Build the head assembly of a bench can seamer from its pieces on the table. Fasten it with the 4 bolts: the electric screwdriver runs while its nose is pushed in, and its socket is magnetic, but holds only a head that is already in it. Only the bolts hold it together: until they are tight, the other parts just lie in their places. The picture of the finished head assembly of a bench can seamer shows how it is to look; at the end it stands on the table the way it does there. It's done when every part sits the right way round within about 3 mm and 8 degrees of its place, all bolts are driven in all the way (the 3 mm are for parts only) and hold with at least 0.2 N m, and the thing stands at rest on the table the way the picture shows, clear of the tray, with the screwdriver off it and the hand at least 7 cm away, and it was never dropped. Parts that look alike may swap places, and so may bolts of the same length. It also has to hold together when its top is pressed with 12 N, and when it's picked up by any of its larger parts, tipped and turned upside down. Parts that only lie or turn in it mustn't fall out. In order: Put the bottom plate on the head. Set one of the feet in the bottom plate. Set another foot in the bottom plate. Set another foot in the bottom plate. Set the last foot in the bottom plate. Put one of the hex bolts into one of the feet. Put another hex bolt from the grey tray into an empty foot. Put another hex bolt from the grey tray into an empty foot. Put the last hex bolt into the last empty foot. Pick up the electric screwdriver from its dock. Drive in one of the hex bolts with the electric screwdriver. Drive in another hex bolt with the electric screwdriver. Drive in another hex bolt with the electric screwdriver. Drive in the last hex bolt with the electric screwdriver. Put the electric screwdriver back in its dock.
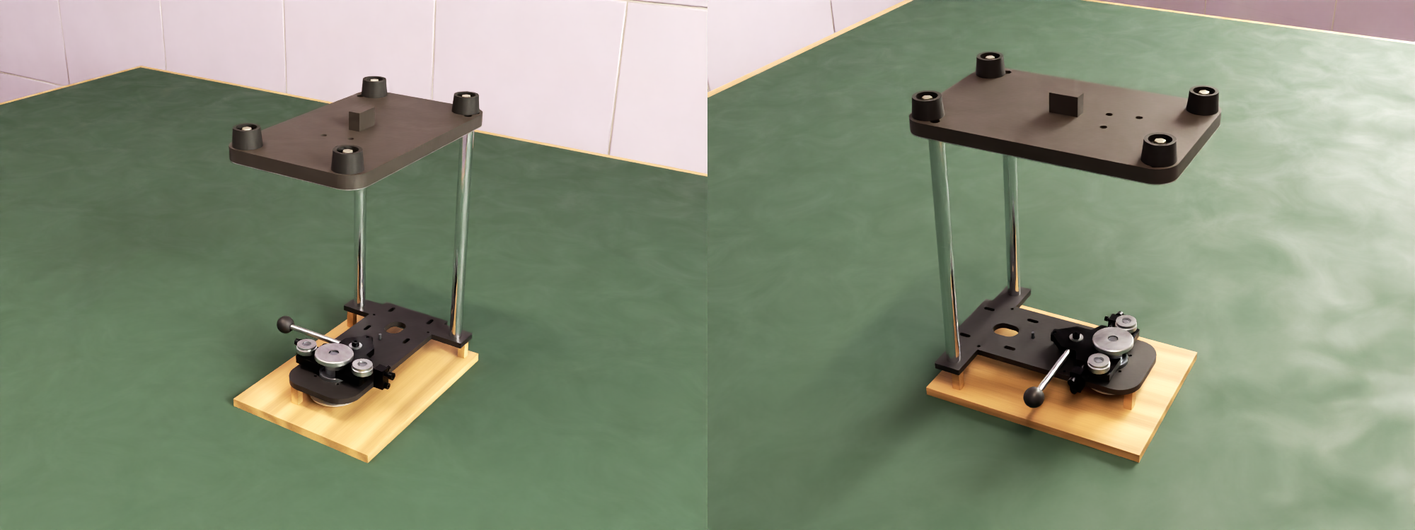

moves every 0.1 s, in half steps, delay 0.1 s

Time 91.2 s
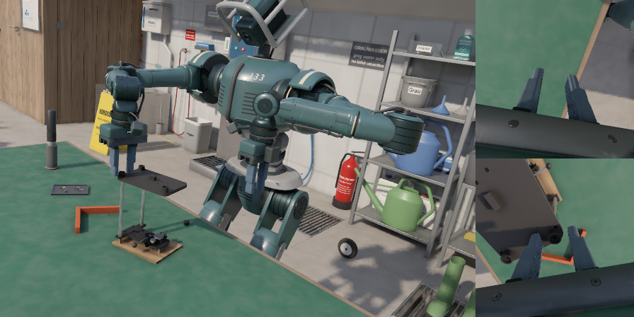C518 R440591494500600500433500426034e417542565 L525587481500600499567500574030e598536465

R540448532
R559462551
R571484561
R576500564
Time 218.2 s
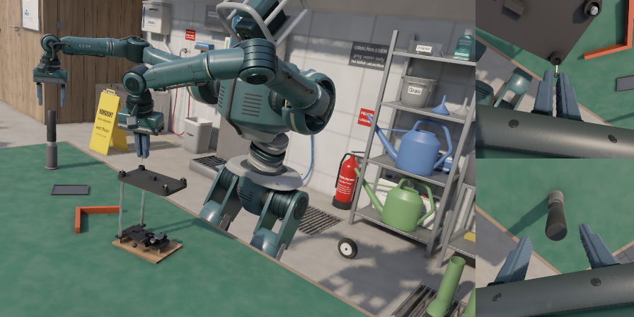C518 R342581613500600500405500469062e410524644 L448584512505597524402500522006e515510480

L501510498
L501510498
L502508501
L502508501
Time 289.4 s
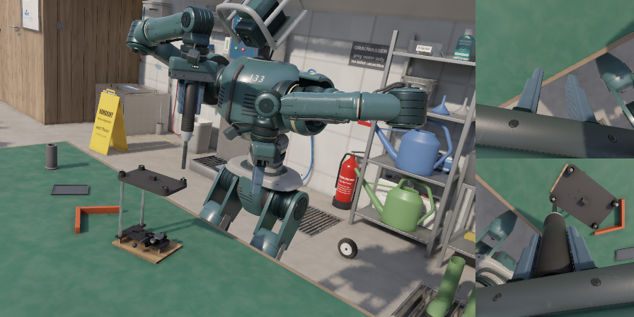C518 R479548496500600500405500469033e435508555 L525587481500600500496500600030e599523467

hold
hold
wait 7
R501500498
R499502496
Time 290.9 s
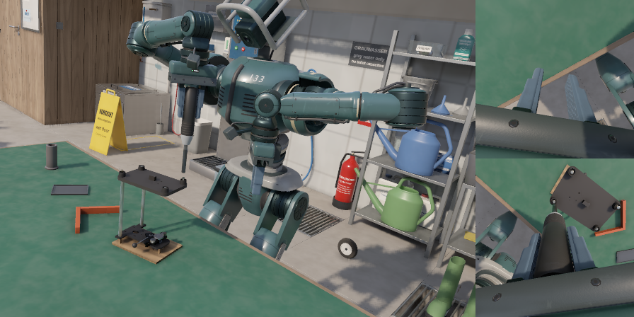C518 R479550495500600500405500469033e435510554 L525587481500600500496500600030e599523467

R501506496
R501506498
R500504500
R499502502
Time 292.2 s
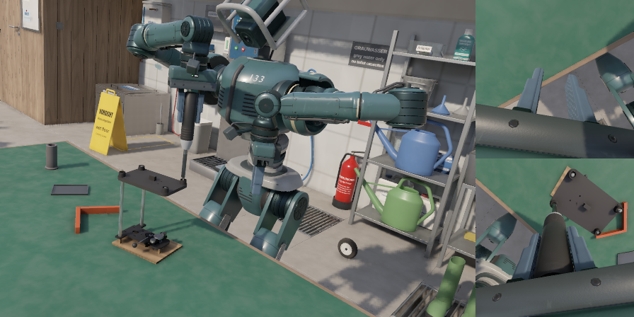C518 R479553494500600500405500469033e435511554 L525587481500600500496500600030e599523467

R502508501
R500512500
R498512499
hold
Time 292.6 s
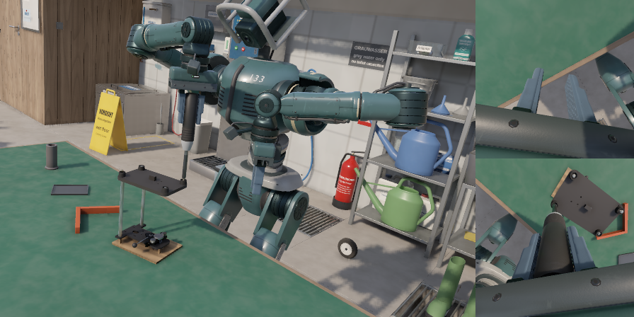C518 R480554494500600499405500469033e435511554 L525587481500600500496501600030e599523467

hold
R499508502
R500508500
hold
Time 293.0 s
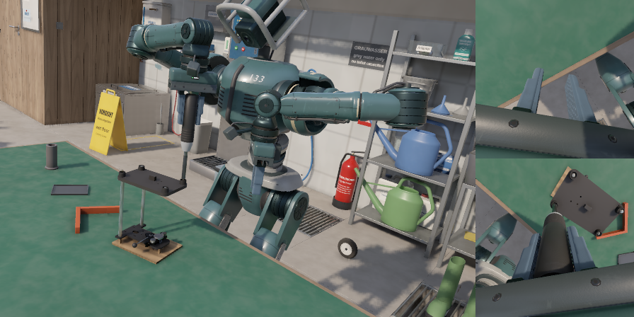C518 R479554494500600500405500469033e435511554 L525587481500600500496500600030e599523467

R500508500
hold
R500508500
R500510500
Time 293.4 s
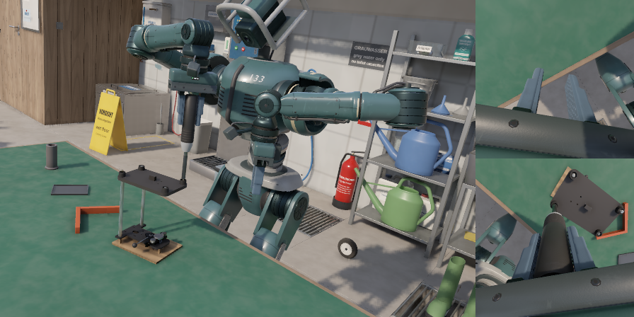C518 R479554494500600500405499469033e435512554 L525587481500600500496500600030e599523467

hold
hold
hold
R500510500
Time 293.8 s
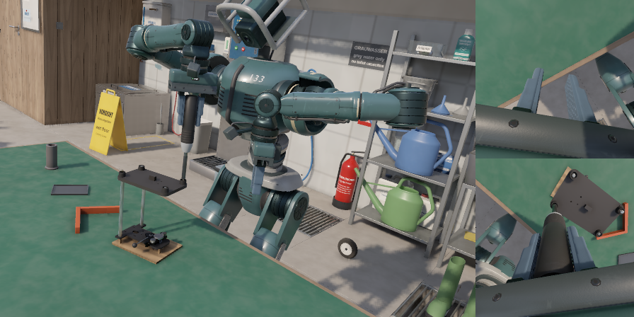C518 R479555494499600500405499469033e435512554 L525587481500600500496501600030e599523467

hold
hold
hold
hold
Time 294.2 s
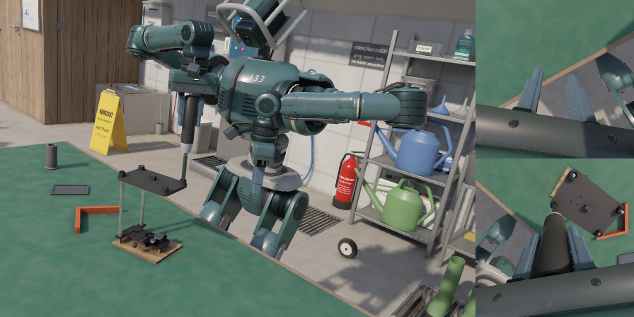C518 R479555494499600500405499469033e435512554 L525587481500600499496501600030e599523467

R500510500
hold
hold
hold
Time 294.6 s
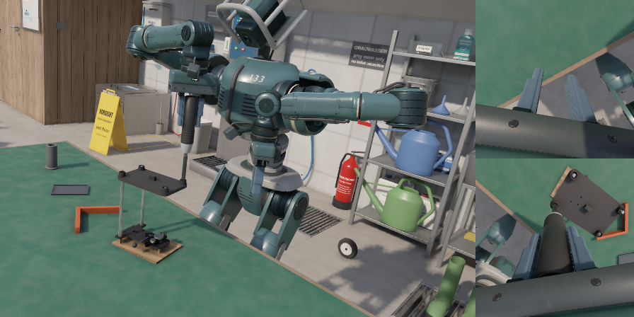C518 R479555494499600500405499469033e435512554 L525587481500600499496501600030e599523467

hold
hold
hold
Re497514497
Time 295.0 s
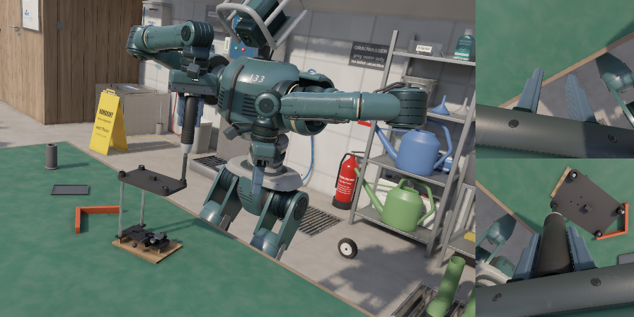C518 R479555494499600500405499469033e435512554 L525587481500600500496501600030e599523467

hold
hold
R500510500
hold
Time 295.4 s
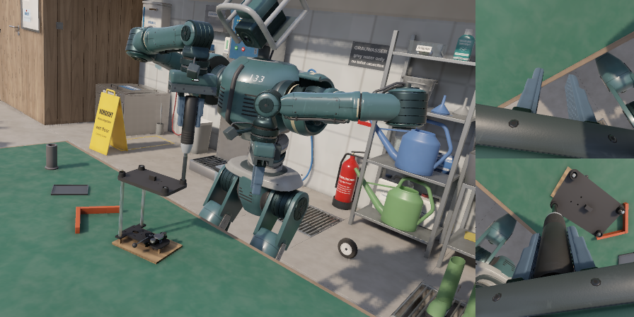C518 R479555494500600500405499469033e435513553 L525587481500600500496500600030e599523467

hold
R500510500
hold
hold
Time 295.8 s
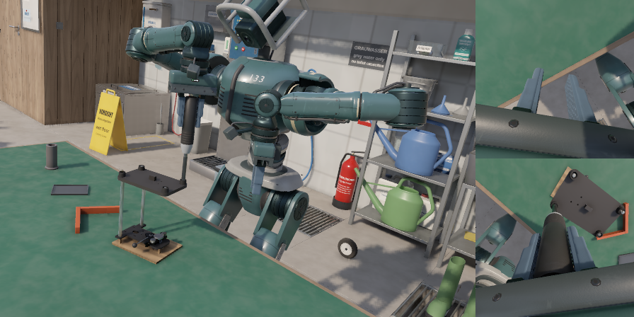C518 R479556494499600500405499469033e435513553 L525587481500600499496501600030e599523467

R500510500
hold
R500510500
hold
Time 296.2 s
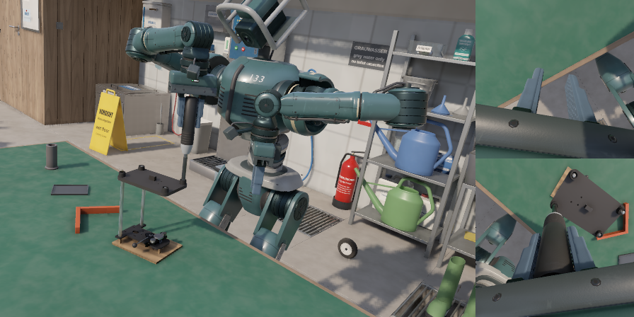C518 R479556494499600500405499469033e435514553 L525587481500600499496501600030e599523467

R500510500
hold
R500510500
hold
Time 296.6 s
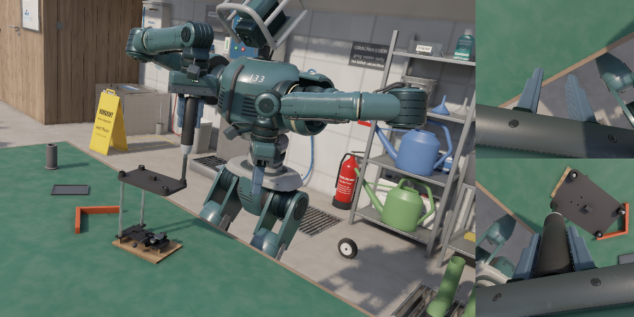C518 R479556494499600500405499469033e435514553 L525587481500600500496501600030e599523467

R500510500
hold
R500510500
hold
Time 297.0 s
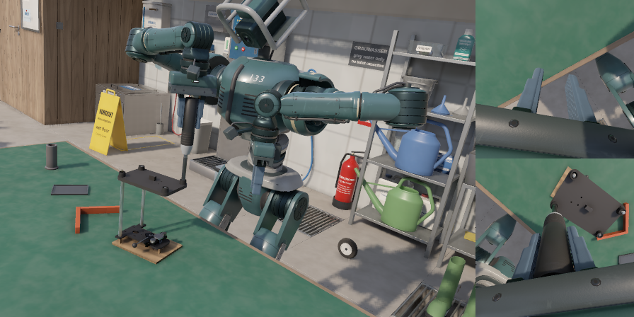C518 R479556494499600500405499469033e435514553 L525587481500600499496501600030e599523467

R500510500
hold
R500510500
hold
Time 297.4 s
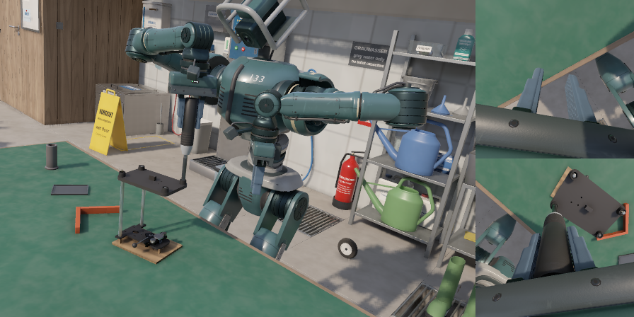C518 R479556494499600500405499469033e435514553 L525587481500600500496501600030e599523467

hold
R500510500
hold
hold
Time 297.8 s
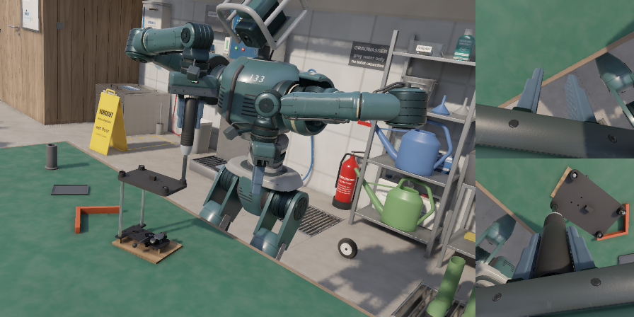C518 R479556494499600500405499469033e435514553 L525587481500600499496501600030e599523467

hold
hold
hold
hold
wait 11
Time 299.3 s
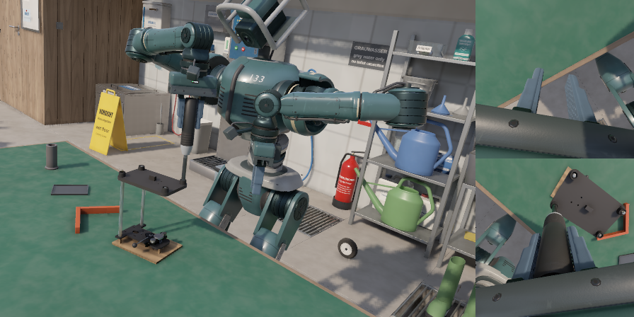C518 R479556494499600500405499469033e434514553 L525587481500600499496501600030e599523467

hold
hold
hold
hold
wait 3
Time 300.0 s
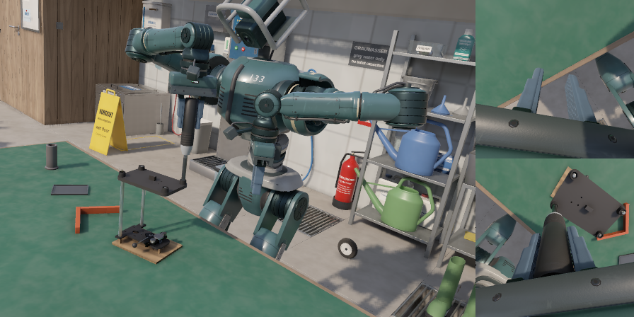C518 R479556494499600500405499469033e434514553 L525587481500600499496501600030e599523467

hold
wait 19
R500506500
R500498500
R499488502
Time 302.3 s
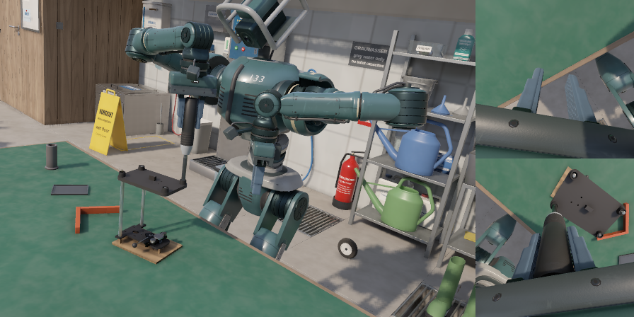C518 R479556494500600500405499469033e434514553 L525587481500600500496501600030e599523467

R499476502
R480464502
R451464503e484480522
R420474506e470480534
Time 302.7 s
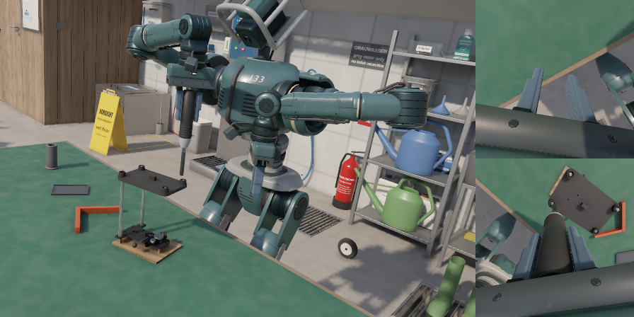C518 R477551494500600500405500469033e435512554 L525587481500600500496500600030e599523467

R403482507
R401488506
R403492507
R413494508
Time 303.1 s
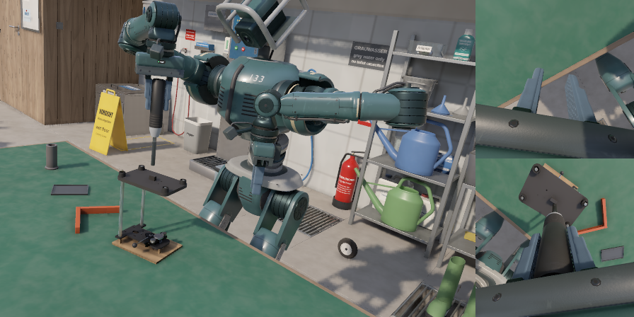C518 R456548495500600500405500469033e427510561 L525587481500600500496500600030e599523467

R431496505
R449498502
R463500503
R476502503
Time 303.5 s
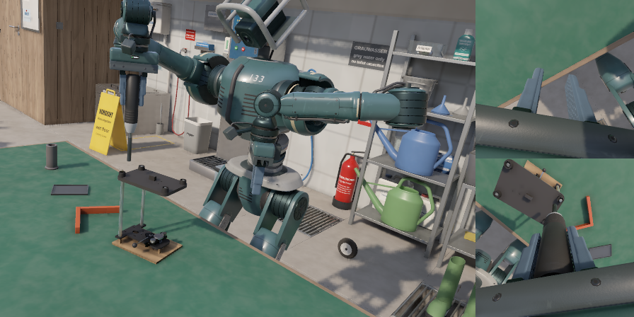C518 R442547496500600500405500469033e423511566 L525587481500600500496500600030e599523467

R485504501
R493506502
R499508502
hold
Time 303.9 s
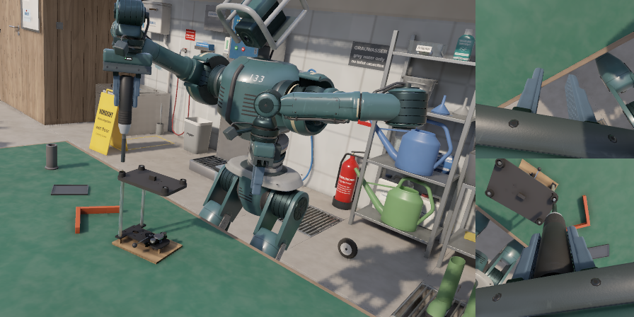C518 R439549496500600500405500469033e421512567 L525587481500600500496500600030e599523467

R500500500
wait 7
R501498498
R502502494
R501506490
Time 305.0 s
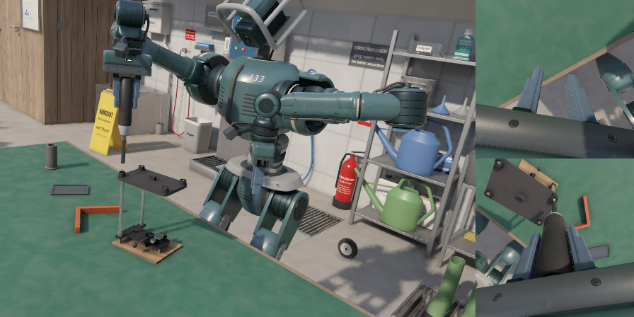C518 R439549496500600500405500469033e421513567 L525587481500600500496500600030e599523467

R501508490
R501508492
R501506496
R500504500
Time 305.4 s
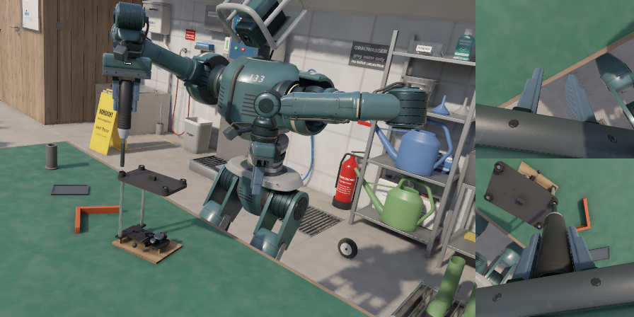C518 R439551494500600500405500469033e422514565 L525587481500600500496500600030e599523467

R500504500
hold
hold
hold
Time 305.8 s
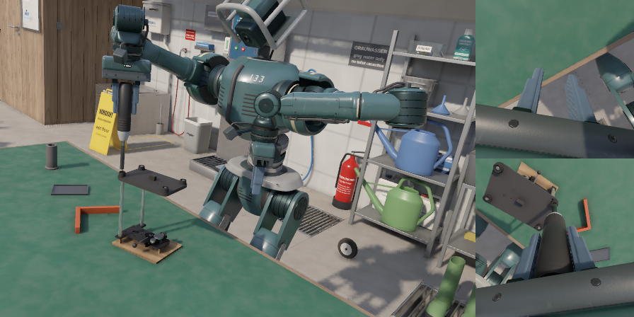C518 R439552494500600500405500469033e422514565 L525587481500600500496500600030e599523467

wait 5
R499500502
hold
R502502501
R502502501
hold
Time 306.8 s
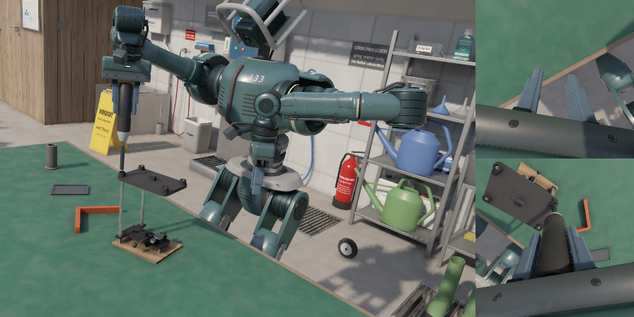C518 R439553494500600500405500469033e422514565 L525587481500600500496500600030e599523467

R500500500
R500502500
R500502500
R500502500
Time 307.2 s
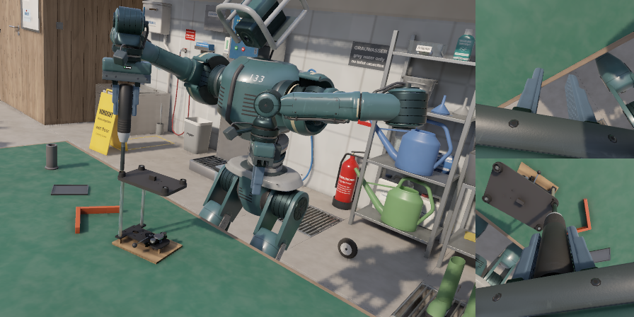C518 R440554494500600500405500469033e421515565 L525587481500600500496500600030e599523467

hold
R502502501
hold
hold
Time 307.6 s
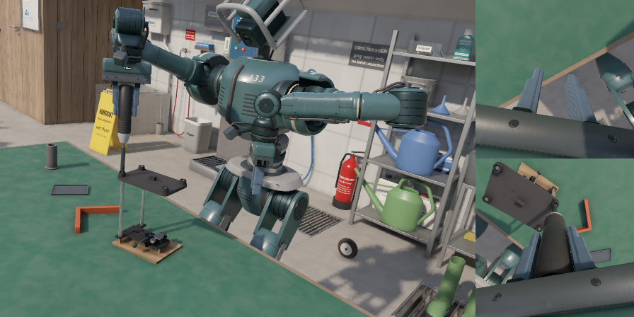C518 R440554494500600500405500469033e421515565 L525587481500600500496500600030e599523467

hold
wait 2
Re499512497
hold
hold
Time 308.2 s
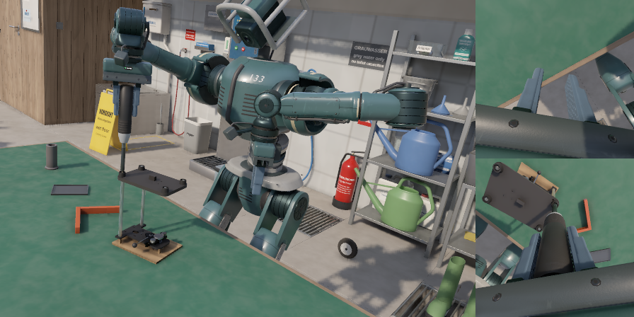C518 R440554494499600500405499469033e421516565 L525587481500600500496500600030e599523467

R500504500
R500506500
R500508500
hold
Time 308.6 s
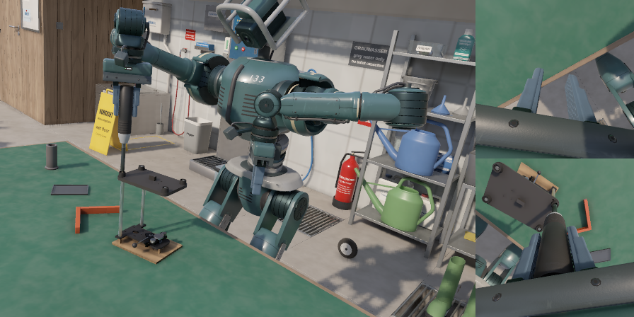C518 R440554494499600500405499469033e421516565 L525587481500600500496501600030e599523467

R500506500
R500508500
hold
R498508499
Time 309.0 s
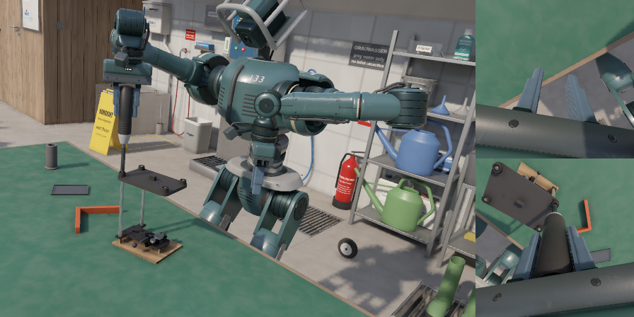C518 R440554494499600500405499469033e421516565 L525587481500600500496501600030e599523467

hold
R500508500
R500508500
hold
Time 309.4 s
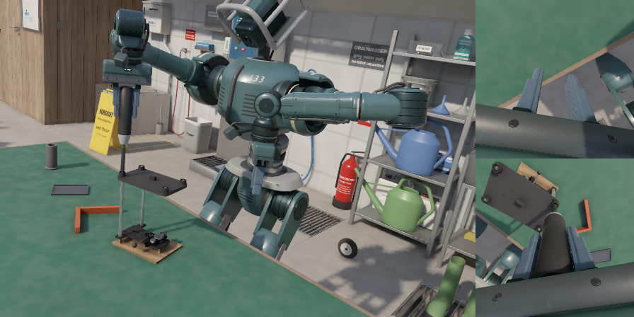C518 R440555494499600500405499469033e421517565 L525587481500600500496500600030e599523467

R498508499
R498510499
hold
R500508500
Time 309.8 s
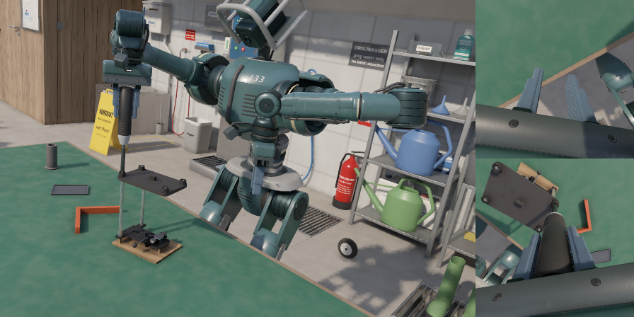C518 R440555494500600500405499469033e421517565 L525587481500600500496501600030e599523467

hold
R500508500
hold
R498510499
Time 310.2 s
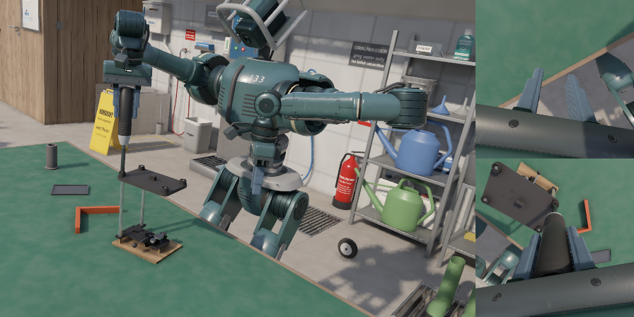C518 R440555494499600500405499469033e421517565 L525587481500600500496501600030e599523467

hold
hold
hold
R500508500
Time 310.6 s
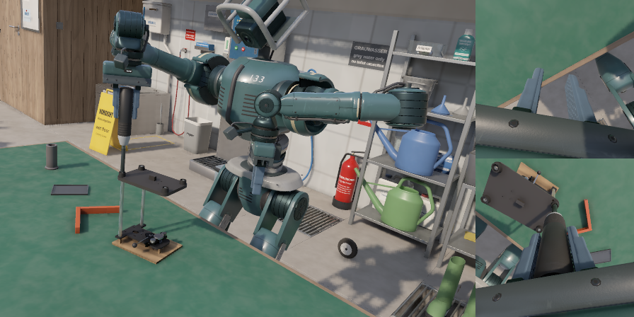C518 R440555494500600500405499469033e421517565 L525587481500600499496501600030e599523467

hold
hold
hold
hold
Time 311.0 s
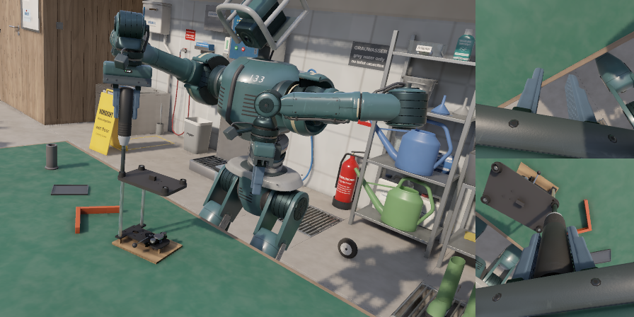C518 R440555494499600499405499469033e421517565 L525587481500600500496501600030e599523467

hold
Re497520495
hold
hold
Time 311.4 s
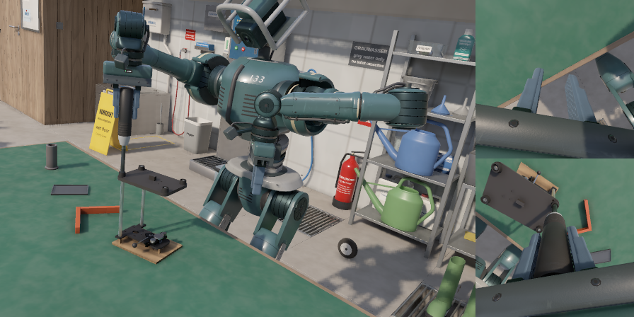C518 R440555494499600499405499469033e421518565 L525587481500600500496500600030e599523467

R500508500
hold
R498508499
R498510499
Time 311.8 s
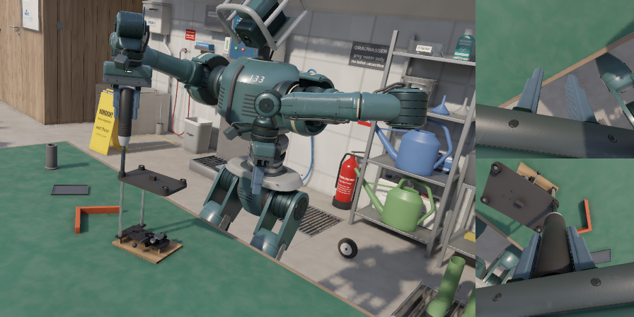C518 R440556494499600499405499469033e421519565 L525587481500600499496501600030e599523467

hold
hold
hold
hold
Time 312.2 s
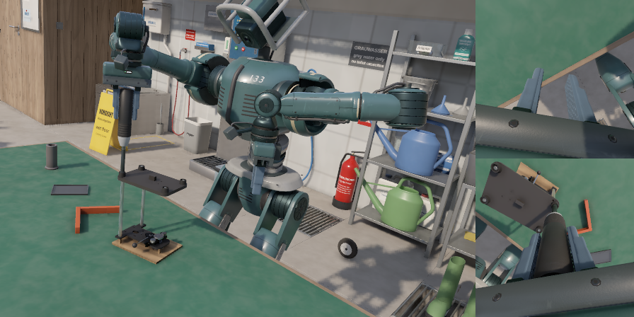C518 R440556494500600500405499469033e421519565 L525587481500600499496501600030e599523467

R500508500
R500510500
hold
hold
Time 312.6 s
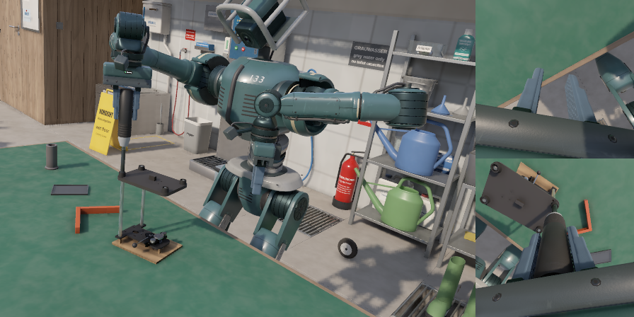C518 R440556494499600499405499469033e420519565 L525587481500600500496501600030e599523467

hold
hold
hold
R500510500
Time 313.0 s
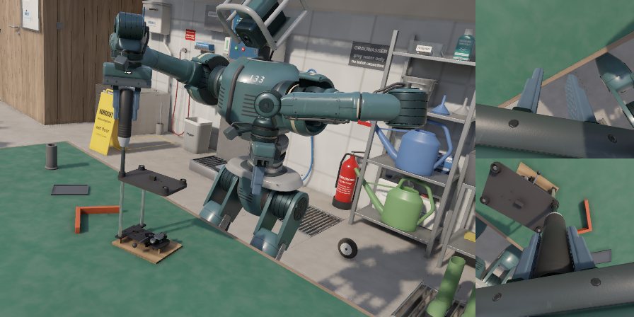C518 R440556494499600499405499469033e420519565 L525587481500600500496500600030e599523467

hold
hold
hold
hold
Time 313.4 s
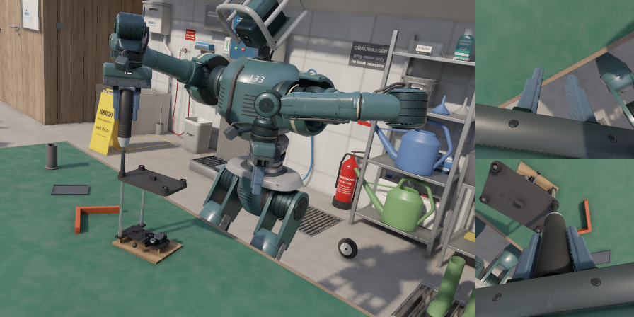C518 R440556494499600499405499468033e420520565 L525587481500600500496501600030e599523467

hold
hold
hold
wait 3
Re497512497
